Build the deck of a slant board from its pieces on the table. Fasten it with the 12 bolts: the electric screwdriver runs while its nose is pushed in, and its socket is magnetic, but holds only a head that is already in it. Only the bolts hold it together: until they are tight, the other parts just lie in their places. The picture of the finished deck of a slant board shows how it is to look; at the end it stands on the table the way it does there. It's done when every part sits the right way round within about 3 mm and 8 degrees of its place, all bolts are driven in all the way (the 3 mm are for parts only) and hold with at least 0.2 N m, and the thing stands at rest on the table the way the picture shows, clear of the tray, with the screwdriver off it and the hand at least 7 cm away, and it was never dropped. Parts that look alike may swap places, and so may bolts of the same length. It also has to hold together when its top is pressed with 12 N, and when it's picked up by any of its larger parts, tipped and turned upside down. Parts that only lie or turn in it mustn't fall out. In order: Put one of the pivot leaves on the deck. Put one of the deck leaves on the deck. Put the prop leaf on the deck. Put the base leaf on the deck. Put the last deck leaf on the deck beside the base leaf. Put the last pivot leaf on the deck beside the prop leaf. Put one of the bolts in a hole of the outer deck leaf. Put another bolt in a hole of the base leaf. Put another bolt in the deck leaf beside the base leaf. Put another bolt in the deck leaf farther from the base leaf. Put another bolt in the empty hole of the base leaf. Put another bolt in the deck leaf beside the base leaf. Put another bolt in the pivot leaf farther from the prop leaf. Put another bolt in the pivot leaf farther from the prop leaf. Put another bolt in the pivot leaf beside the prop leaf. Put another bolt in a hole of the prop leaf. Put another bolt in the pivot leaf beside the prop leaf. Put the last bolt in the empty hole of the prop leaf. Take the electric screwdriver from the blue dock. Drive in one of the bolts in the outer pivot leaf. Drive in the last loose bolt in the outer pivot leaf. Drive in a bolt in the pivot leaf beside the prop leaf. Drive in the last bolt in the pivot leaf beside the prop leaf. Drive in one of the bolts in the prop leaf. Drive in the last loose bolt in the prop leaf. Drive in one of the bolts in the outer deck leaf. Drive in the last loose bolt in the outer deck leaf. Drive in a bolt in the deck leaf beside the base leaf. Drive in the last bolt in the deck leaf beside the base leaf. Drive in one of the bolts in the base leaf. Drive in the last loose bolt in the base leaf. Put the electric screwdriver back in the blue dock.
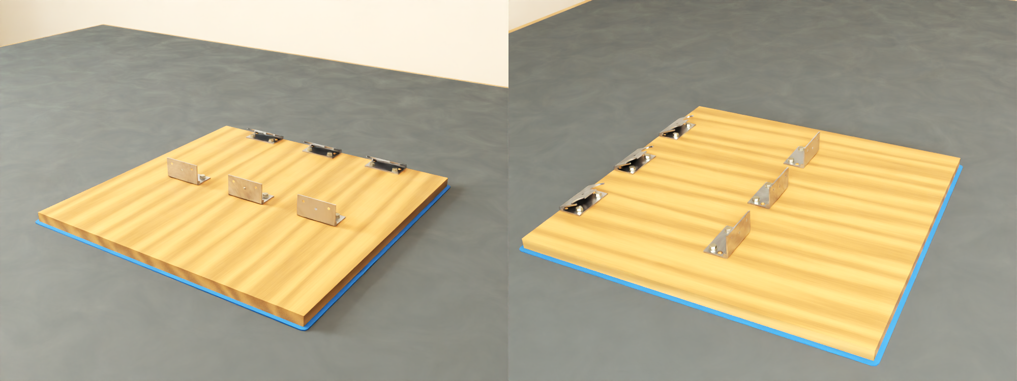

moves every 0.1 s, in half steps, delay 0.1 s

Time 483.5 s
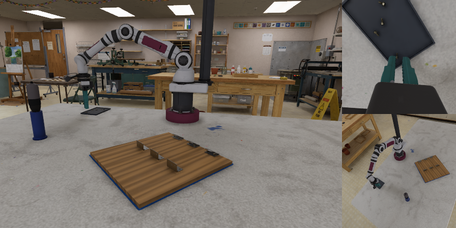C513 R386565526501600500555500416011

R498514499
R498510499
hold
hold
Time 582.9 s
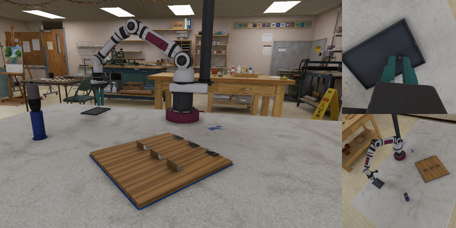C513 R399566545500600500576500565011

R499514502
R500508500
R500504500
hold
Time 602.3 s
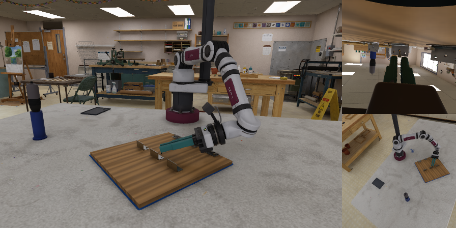C513 R494562393405531502497499400005

R500506500
hold
hold
hold
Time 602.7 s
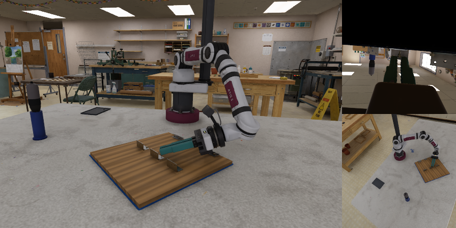C513 R494563393405531502498499400005

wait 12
R500502500499500502500
R502502501500500504500
R502502501500500504500
hold
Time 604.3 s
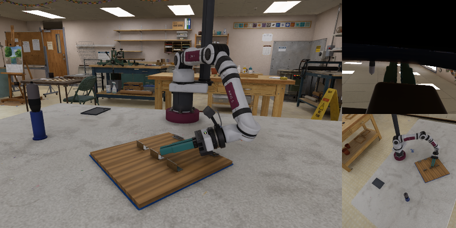C513 R494563393404528502498499400005

hold
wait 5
R500502500
hold
R500504500
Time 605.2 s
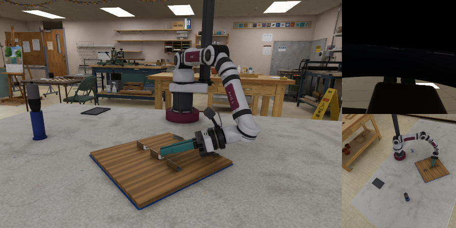C513 R494564393404528502498499400005

R500504500
R500504500
R500504500
R500506500
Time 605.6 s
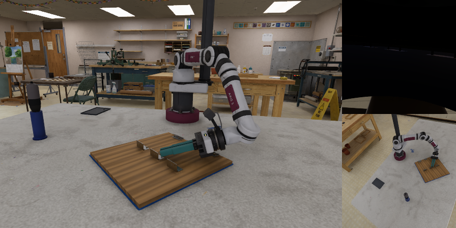C513 R494565393404528502498499400005

R500506500
hold
hold
hold
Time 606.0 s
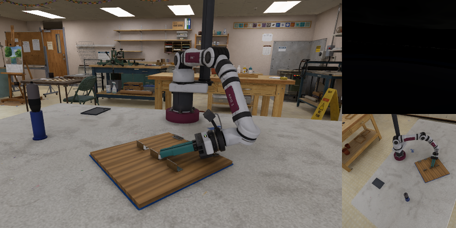C513 R494565393404528502498499400005

hold
hold
hold
hold
hold
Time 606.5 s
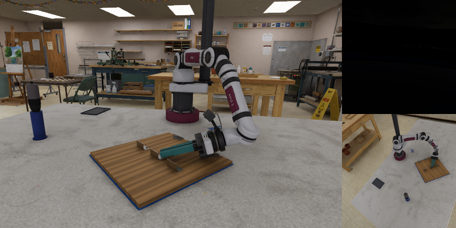C513 R494565393404528502498499400005

hold
R500502500500500500515
R500502500500500500506
hold
hold
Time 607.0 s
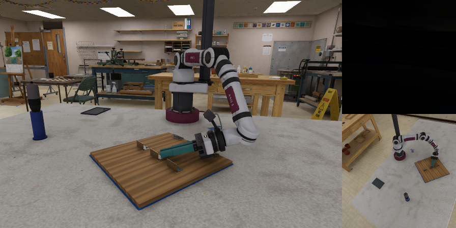C513 R494565393404528502498499400005

hold
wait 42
R500498500
R500492500
R500484500
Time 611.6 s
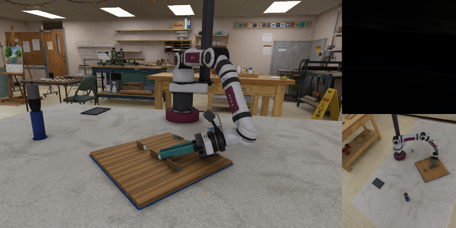C513 R494565393404528502498499400011

R497478503
R490474504501502498500
R477478512501506494500
R464484519501510492500
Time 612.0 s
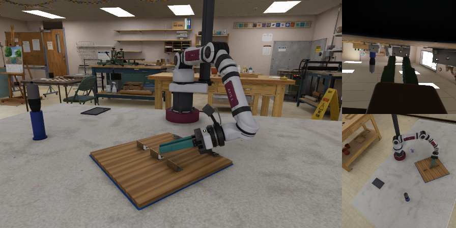C513 R492561394404529502497499400011

R449486528502512490500
R437486536501514487500
R427484545503518484500
R421484553502520481500
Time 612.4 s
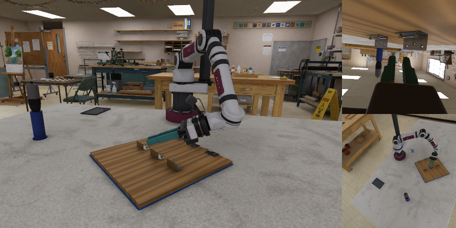C513 R480557400408538511488501401011

R420484560500522480500
R423486565500522480500
R423488569500522480500
R424488572498522480500
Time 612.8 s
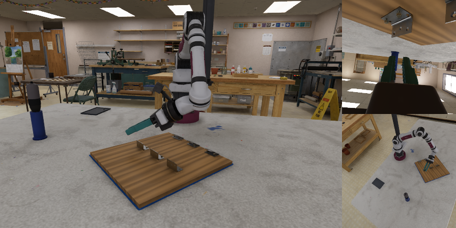C513 R463554414418551524473503404011

R426486573496522479500
R429488574495524481500
R432492578495524481500
R433494580493522480500
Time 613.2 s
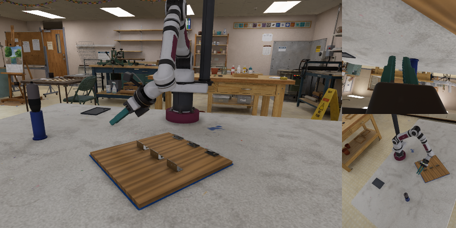C513 R447552430432565535458505409011

R437494582491522481500
R441494582491524481500
R443496584491524481500
R442498586488524482500
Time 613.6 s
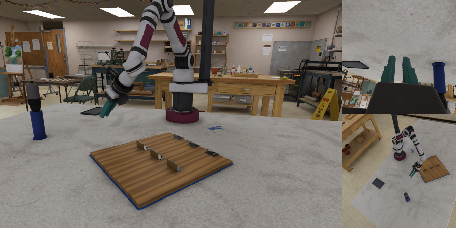C513 R434551448450577540444507417011

R445500589488524482500
R447502588487522484500
R451504590487522486500
R453506591487522486500
